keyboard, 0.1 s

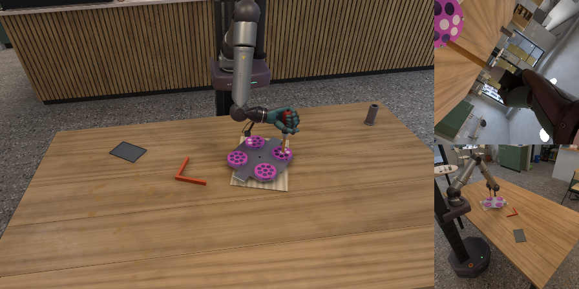R 281 675 915, 71 16 -69, 69 4 72, 0, tips 36 62 103, 19 35 72, 5 34 71, -9 31 66, -22 31 61. Base. Camera 877, -3 62 78, 100 4 0

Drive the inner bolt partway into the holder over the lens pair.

> a13 w10
